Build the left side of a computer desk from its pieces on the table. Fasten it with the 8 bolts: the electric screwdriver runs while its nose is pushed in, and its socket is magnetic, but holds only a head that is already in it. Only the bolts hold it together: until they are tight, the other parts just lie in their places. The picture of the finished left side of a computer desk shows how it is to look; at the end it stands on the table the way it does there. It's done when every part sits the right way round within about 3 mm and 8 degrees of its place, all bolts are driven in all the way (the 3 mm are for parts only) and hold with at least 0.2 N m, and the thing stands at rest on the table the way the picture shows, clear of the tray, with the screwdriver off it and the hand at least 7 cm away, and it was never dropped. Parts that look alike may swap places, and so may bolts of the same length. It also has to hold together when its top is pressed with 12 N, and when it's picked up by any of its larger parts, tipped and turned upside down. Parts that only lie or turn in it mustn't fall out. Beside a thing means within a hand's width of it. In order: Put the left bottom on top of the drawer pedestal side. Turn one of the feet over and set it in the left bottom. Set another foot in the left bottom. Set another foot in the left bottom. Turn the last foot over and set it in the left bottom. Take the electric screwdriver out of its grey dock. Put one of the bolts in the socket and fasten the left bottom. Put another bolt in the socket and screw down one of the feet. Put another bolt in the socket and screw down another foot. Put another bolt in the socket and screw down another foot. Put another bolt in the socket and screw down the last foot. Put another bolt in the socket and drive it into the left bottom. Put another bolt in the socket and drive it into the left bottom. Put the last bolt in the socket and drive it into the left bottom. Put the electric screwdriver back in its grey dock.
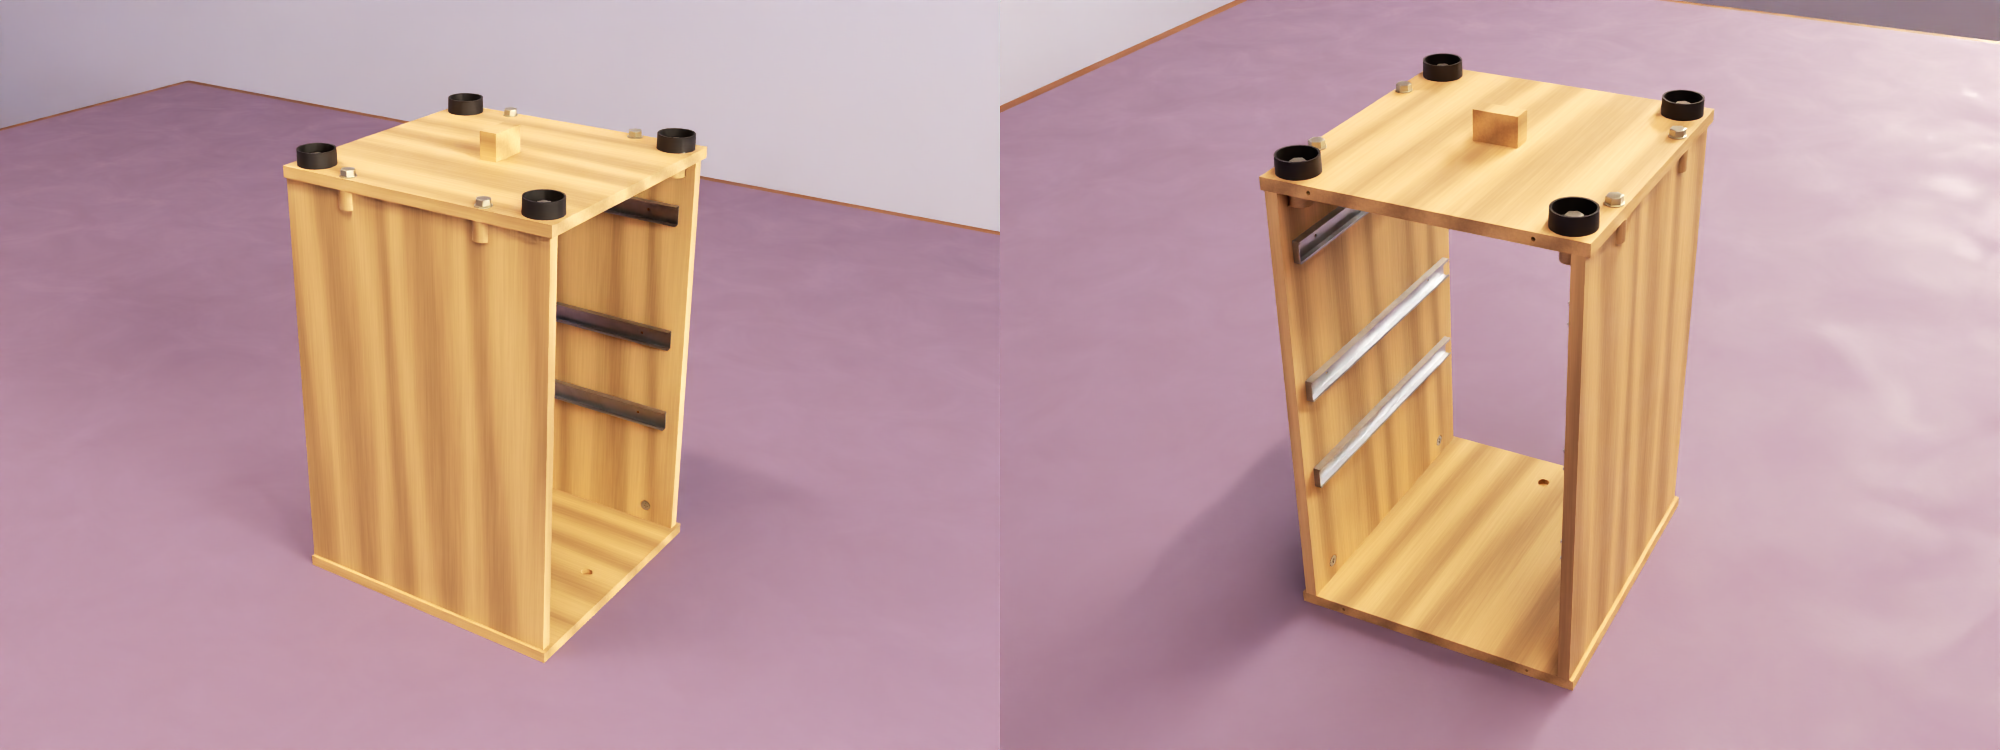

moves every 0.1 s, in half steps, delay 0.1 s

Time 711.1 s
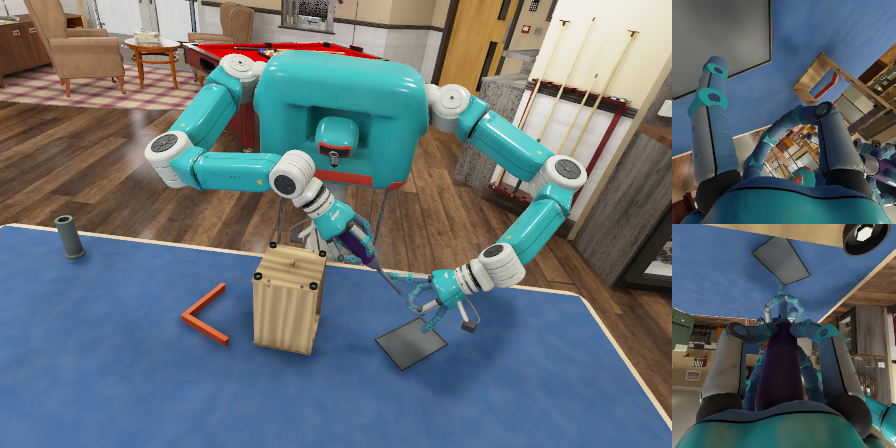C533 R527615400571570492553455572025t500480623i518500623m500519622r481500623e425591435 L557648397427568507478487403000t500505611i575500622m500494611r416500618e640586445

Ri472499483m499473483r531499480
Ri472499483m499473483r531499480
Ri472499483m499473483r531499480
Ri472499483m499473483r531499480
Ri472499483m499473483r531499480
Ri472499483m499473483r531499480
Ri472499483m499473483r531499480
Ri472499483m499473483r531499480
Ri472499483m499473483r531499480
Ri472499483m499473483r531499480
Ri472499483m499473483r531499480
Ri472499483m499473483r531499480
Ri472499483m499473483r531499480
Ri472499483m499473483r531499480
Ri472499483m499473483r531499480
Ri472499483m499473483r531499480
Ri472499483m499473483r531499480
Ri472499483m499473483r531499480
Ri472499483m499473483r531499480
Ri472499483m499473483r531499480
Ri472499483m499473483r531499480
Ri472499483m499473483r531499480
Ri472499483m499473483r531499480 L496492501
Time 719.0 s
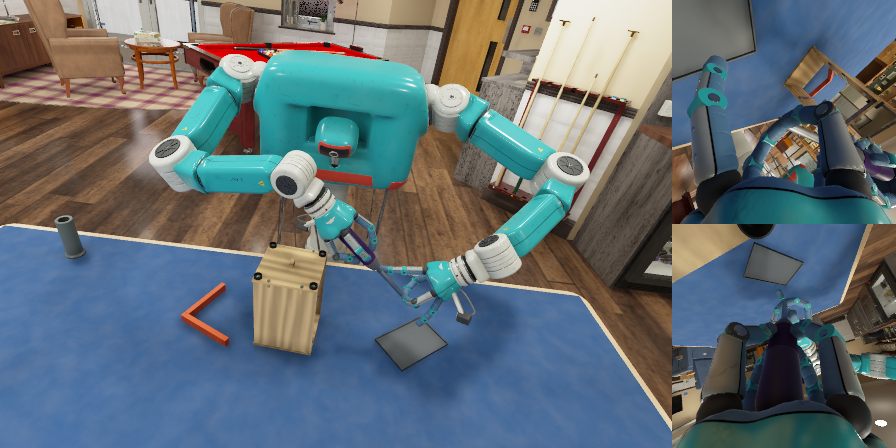C533 R528616400570571492568437537025t500480623i518500623m500519622r481500623e427593435 L553642397427568507478487403000t500505611i576500622m500494611r420500620e640584444

R501494502452452505500i472498483m499473483r531498480
R501494502465466503500i472497483m499473483r531498480
R500496503484484502500i472497483m499473483r531498480
Ri472497483m499473483r531498480
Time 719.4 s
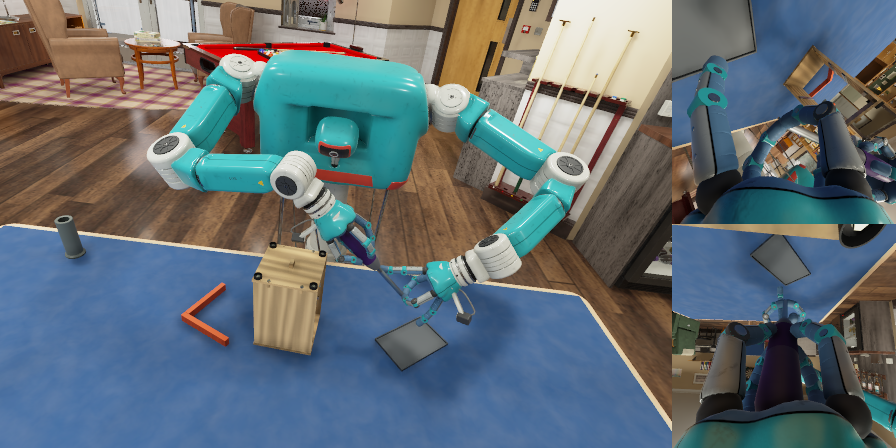C533 R528616400571570492553455572025t500480623i518500623m500519622r481500623e426591435 L553642397427568507478487403000t500505611i576500622m500494611r420500620e640584444

Ri472497483m499473483r531498480
Ri472497483m499473483r531498480
Ri472497483m499473483r531498480e511530509
Ri472497483m499473483r531497480
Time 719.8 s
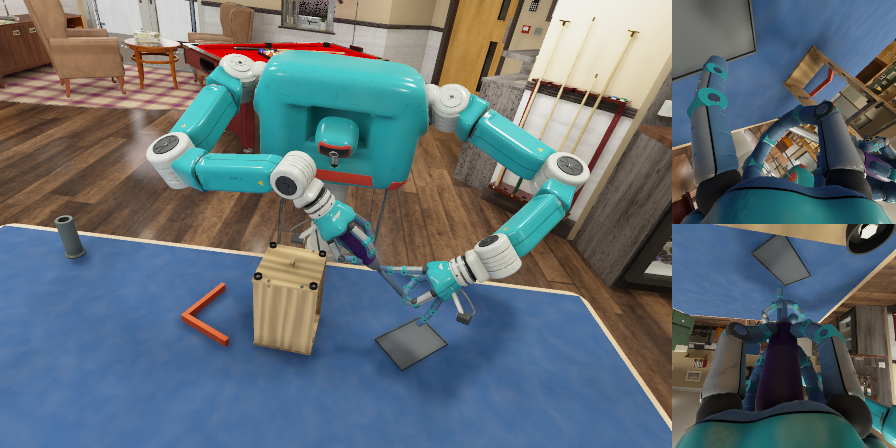C533 R528616400570571492553455572025t500480623i518500623m500519622r481500623e426591435 L553642397427568507478487403000t500505611i576500622m500494611r420500620e640584444

Ri472497483m499473483r531497480 Lm500506496
Ri472497483m499473483r531497480 Lt500497498
Ri472497483m499473483r531497480 Li501500499m500505497r495500497
Ri472497483m499473483r531497480 L498496504t500498498i503500499r494500496
Ri472497483m499473483r531497480 Li504500498m500504497r494500496
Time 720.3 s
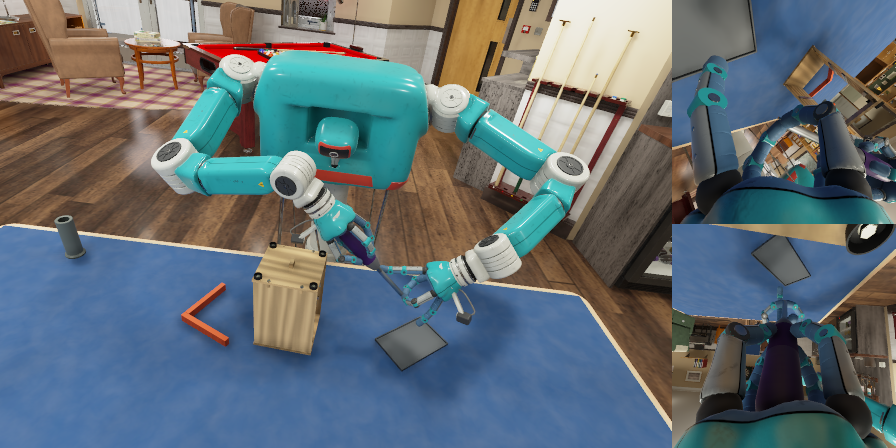C533 R528616400570570492553455572025t500480623i518500623m500519622r481500623e428595436 L553642397427568507478487403000t500505611i576500622m500494611r419500620e640584444

Ri472497483m499473483r531497480 L501496502i505500498r495500496
R501496502i472497483m499473483r531497480 L503498500t500498499i504500498m500503498r495500496
Ri472497483m499473483r531497480 L506500501i504500498r495500496
Ri472497483m499473483r531497480 L507504503i503500498r495500496
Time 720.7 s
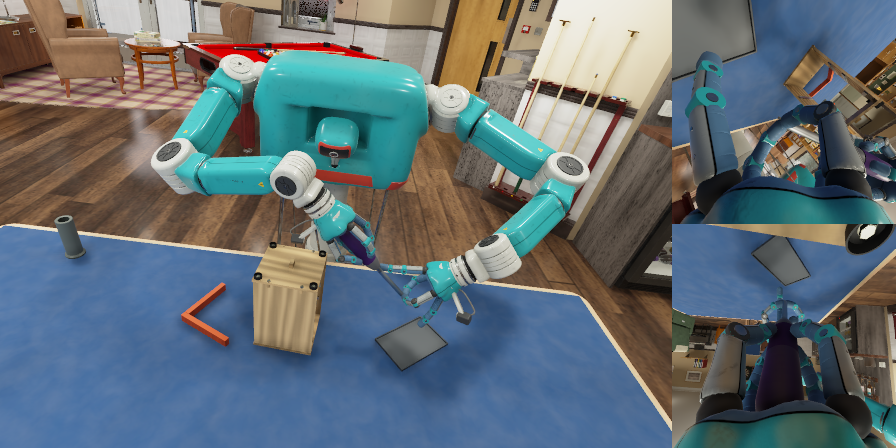C533 R528616400570571492553455572025t500480623i518500623m500519622r481500623e428595436 L553642397427568507478487403000t500505611i581500619m500494611r416500618e640584444

Ri472497482m499473482r531497479 L511508502i503500498r494500496
Ri472497482m499473482r531497479 L516512501i503500498
Ri472497483m499473483r531497480 L517514500
Ri472497483m499473483r531497480 L514514500
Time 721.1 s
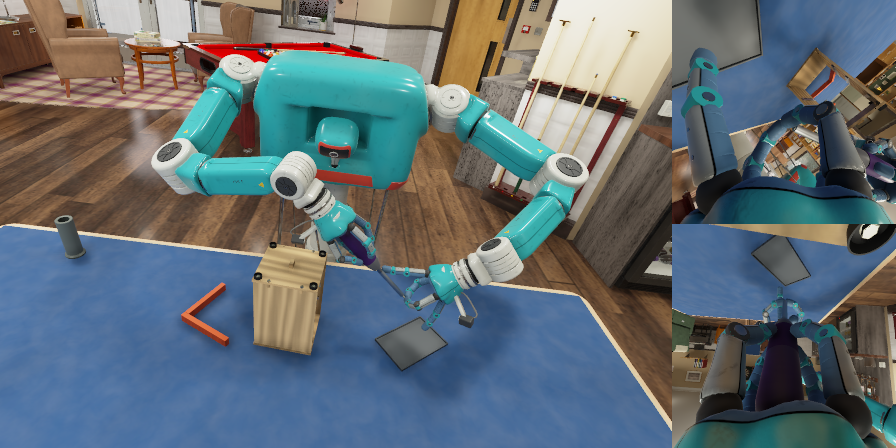C533 R528616400570570492553455572025t500480623i518500623m500518622r481500623e428595436 L556645397427568507478487403000t500504611i584500617m500495610r412500615e640585445

Ri472497483m499473483r531497480 L511510502i501500499
Ri472497483m499473483r531497480 Lr499500499
Ri472497483m499473483r531497480 L503498500
Ri472497483m499473483r531497480
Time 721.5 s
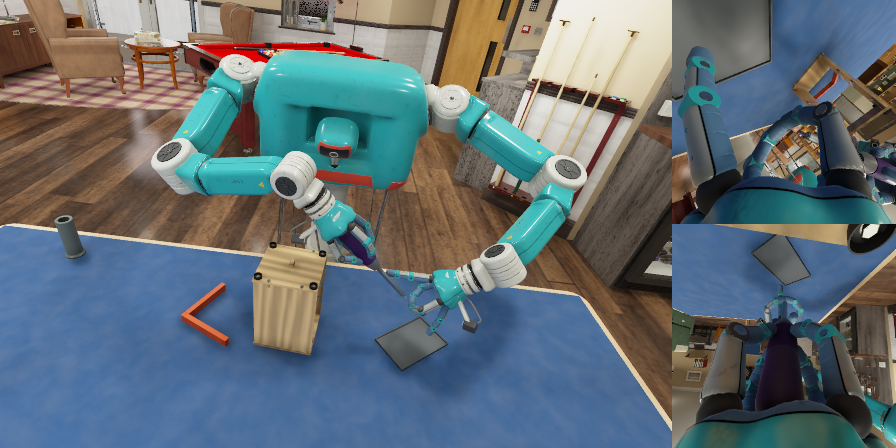C533 R528616400570570492553455572025t500480623i518500623m500518622r481500623e428595436 L558647397427568507478487403000t500504611i585500616m500495610r411500614e641586446

Ri472497483m499473483r531497480 Li501500500
Ri472497483m499473483r531497480 L500496503
Ri472497483m499473483r531497480
Ri472497483m499473483r531497480
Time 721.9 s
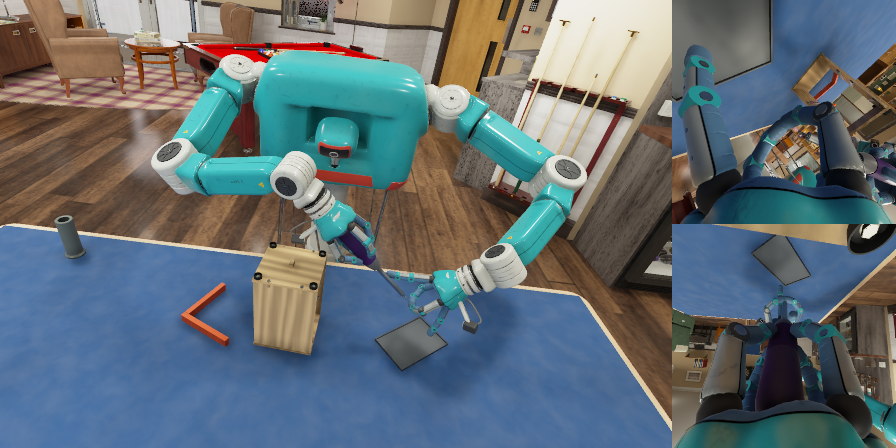C533 R528616400570570492553455572025t500480623i518500623m500518622r481500623e428595436 L558647397427568507478487403000t500504611i587500616m500495610r412500616e640586446

Ri472497483m499473483r531497480
Ri472497483m499473483r531497480 Li500500499
Ri472497483m499473483r531497480 Li501500499
Ri472497483m499473483r531497480 Li500500499
Ri472497483m499473483r531497480
Ri472497483m499473483r531497480
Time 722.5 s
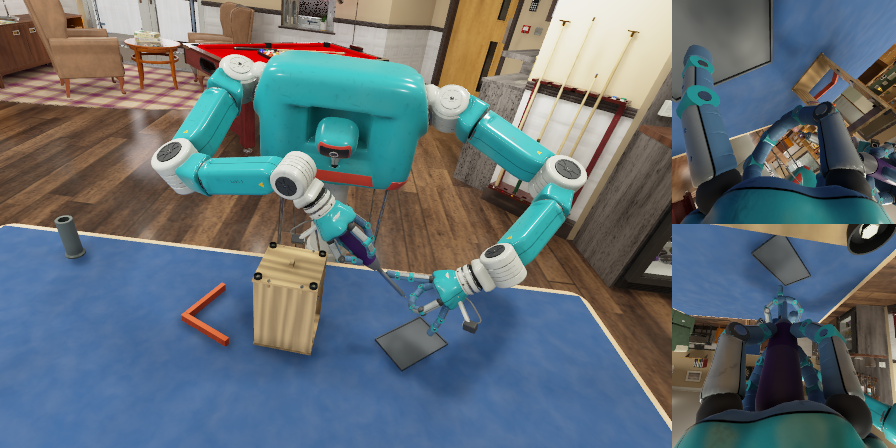C533 R528616400570570492553455572025t500480623i518500623m500518622r481500623e428595436 L558647397427568507478487403000t500504611i586500616m500495610r412500616e640586446

Ri472497483m499473483r531497480
Ri472497483m499473483r531497480
Ri472497483m499473483r531497480
Ri472497483m499473483r531497480
Ri472497483m499473483r531497480
Ri472497483m499473483r531497480
Ri472497483m499473483r531497480
Ri472497483m499473483r531497480
Ri472497483m499473483r531497480
Ri472497483m499473483r531497480
Ri472497483m499473483r531497480
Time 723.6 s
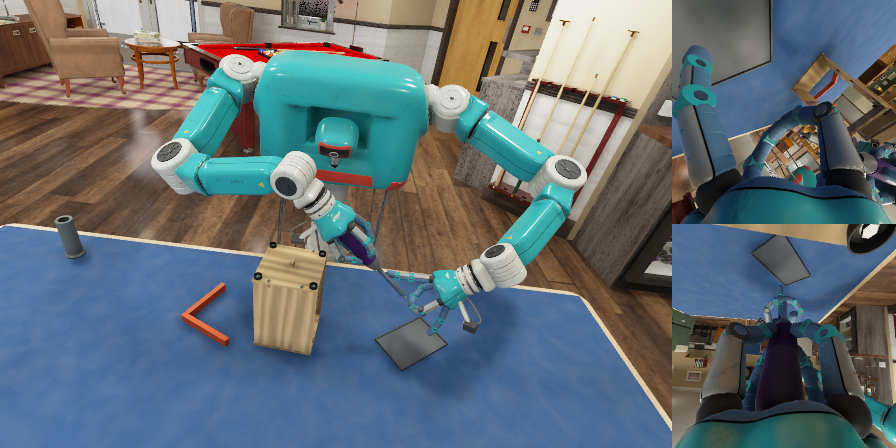C533 R528616400570570492553455572025t500480623i518500623m500518622r481500623e428595436 L558647397427568507478487403000t500504611i586500615m500495610r412500615e640586446

Ri472497483m499473483r531497480
Ri472497483m499473483r531497480
Ri472497483m499473483r531497480
Ri472497483m499473483r531497480
Ri472497483m499473483r531497480
Ri472497483m499473483r531497480
Ri472496483m499473483r531497480
Ri472496483m499473483r531497480
Ri472496482m499473483r531497480
Ri472496483r531497480
Ri472496483r531497480
Ri472496483r531497480
Ri472496483r531497480
Ri472496483r531497480
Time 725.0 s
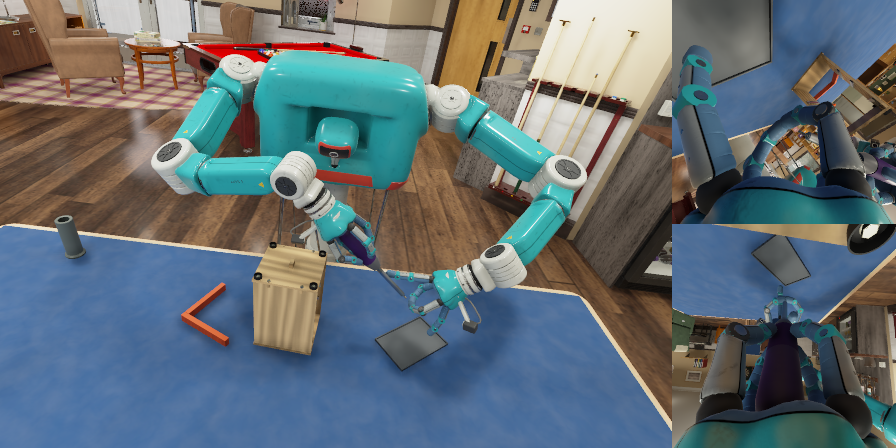C533 R528616400570570492553455572025t500480623i518500623m500518622r481500623e428595436 L558647397427568507478487403000t500504611i586500615m500495610r412500615e640586446

Ri472496483r531497480
Ri472496483r531497480
Ri472496483r531496480
Ri472496483r531496480
Ri472496483m499473484r531496480
Ri472496483m499473484r531496480
Ri472496483r531496480
Ri472496483m499473483r531496480
Ri472496483m499473483r531496480
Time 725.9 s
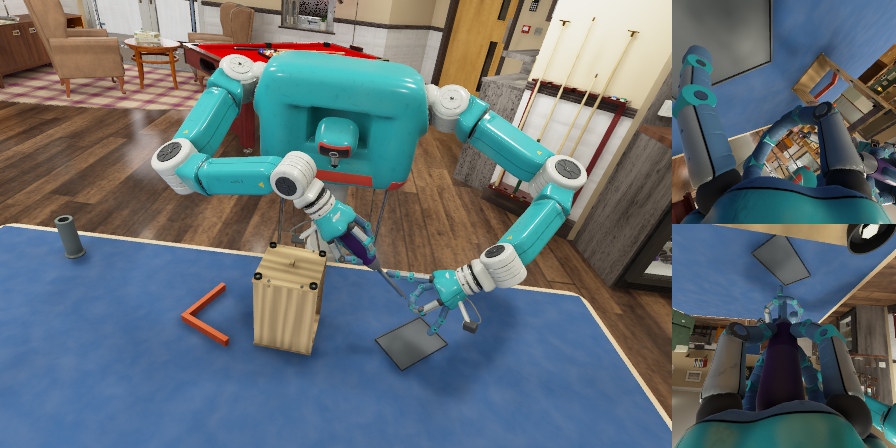C533 R528616400570570492553455572025t500480623i518500623m500519622r481500623e428595436 L558647397427568507478487403000t500504611i586500615m500495610r411500615e640586446

Ri472496483m499473483r531496480
Ri472496483m499473483r531496480
Ri472496483m499473483r531496480
Ri472496483m499473483r531496480
Ri472496482m499473483r531496480
Ri472496482m499473483r531496480
Ri472496483m499473483r531496480
Ri472496483m499473483r531496480
Ri472496483m499473483r531496480
Ri472496483m499473483r531496480
Ri472496482m499473483r531496480
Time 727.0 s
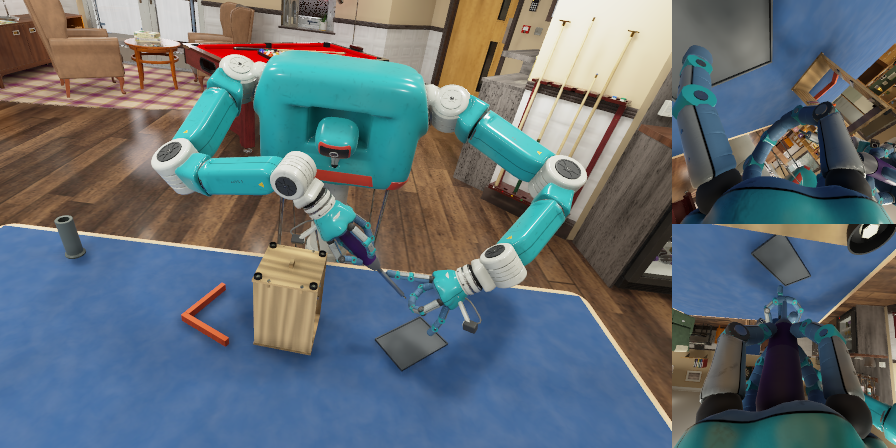C533 R528616400570570492553455572025t500480623i518500623m500519622r481500623e428595436 L558647397427568507478487403000t500504611i586500615m500495610r411500615e640586446

Ri472496482m499473483r531496480
Ri472496483m499473483r531496480
Ri472496483m499473483r531496480
Ri472496482m499473483r531496480
Ri472496482m499473483r531496480
Ri472496482m499473483r531496480
Ri472496482m499473483r531496480
Ri472496482m499473483r531496480
Ri472496482m499473483r531496480
Ri472496482m499473483r531496480
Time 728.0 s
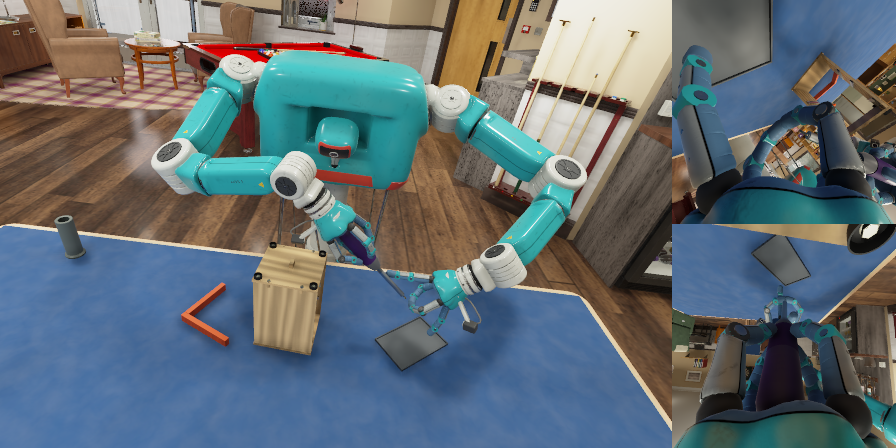C533 R528616400570570492553455572025t500480623i518500623m500519622r481500623e428595436 L558647397427568507478487403000t500504611i586500615m500495610r411500615e640586446

R497492502i472496482m499473483r531496480 L501494502r497500498
R490486503i472496482m499473483r531496480 L510486500t500500499i503500498m500501500r497500497
R481476504498498501500i472496482m499473483r531496480 L519476499t500503500i507500496m500498500r497500497
R467460506497496502500i472496482m499473483r531496480 L528460498498500494500t500504501i507500495m500496501r495500495
R457446508492492506500i472496482m499473483r531496480 L532444497498500484500i506500496r494500495
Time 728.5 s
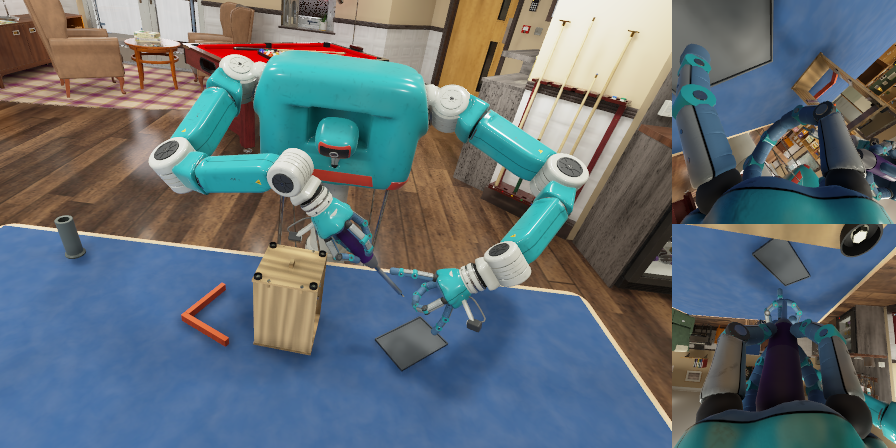C533 R525613400570571492553456573025t500480623i518500623m500519622r481500623e424593436 L561644397427568507478487403000t500506610i591500613m500495610r409500613e643583447

R451440510483482514500i472496482m499473483r531496480 L528434498498500472500i504500496
R452436515476470522500i472496482m499473483r531496480 L516430498497500461500t500501500
R456434517470458531500i472496482r531496480 L509426499496502453500
R458436517468448535500i472496482r531496480 L506426498495502452500e477424467
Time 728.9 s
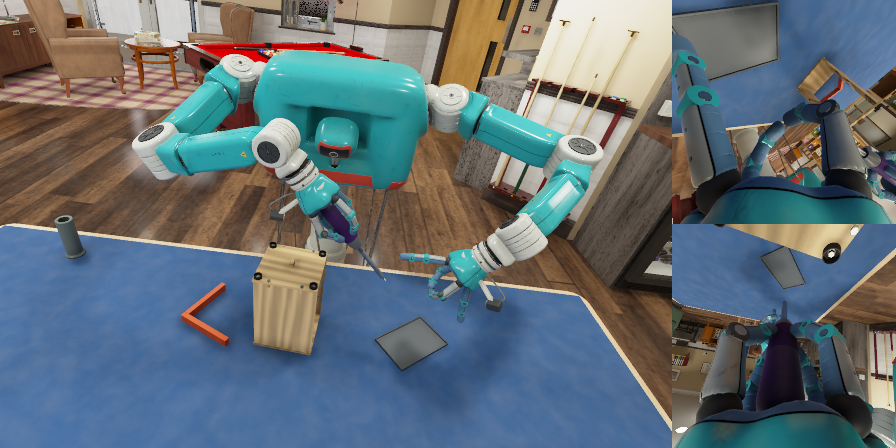C533 R515601402562578493544473586025t500480623i518500623m500519622r481500623e419580433 L566631395445583506476490404003t500508611i594500611m500492611r403500608e643567444

R458440517469442536500i472496482r531496480 L506426498494500450500i502500498
R458444517472442537500i472496482r531496480 L507426495494500450500i502500498
R459446519477440536500i472496482r531496480 L505430497495500452500i502500498
R458452520480440534500i472496482r531496480 L503440498497500458500i502500498
